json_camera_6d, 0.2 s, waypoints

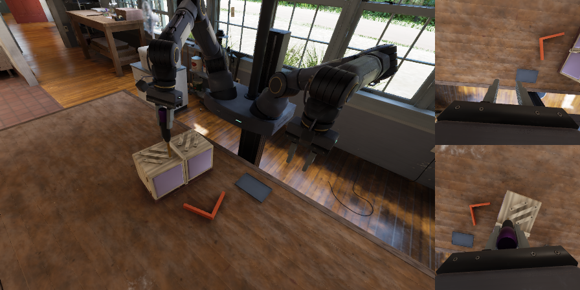R -183 -75 674, -13 85 52, -90 -32 30, 29. L 225 49 544, -5 76 65, -76 -45 47, 36. Base. Camera 725, 5 -76 -65
{"right": {"position": [-0.183, -0.075, 0.674], "rotation": [-0.419, 0.425, -0.802, -0.899, -0.318, 0.300], "gripper": 0.029}, "left": {"position": [0.225, 0.049, 0.544], "rotation": [-0.647, 0.473, -0.598, -0.761, -0.451, 0.467], "gripper": 0.036}, "base": [0.000, 0.000, 0.000]}

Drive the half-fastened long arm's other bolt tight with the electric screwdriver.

{"right": {"position": [-0.184, -0.084, 0.668], "rotation": [-0.420, 0.424, -0.803, -0.899, -0.317, 0.303], "gripper": 0.019}, "left": {"position": [0.225, 0.049, 0.544], "rotation": [-0.646, 0.472, -0.599, -0.762, -0.449, 0.467], "gripper": 0.036}, "base": [0.000, 0.000, 0.000]}
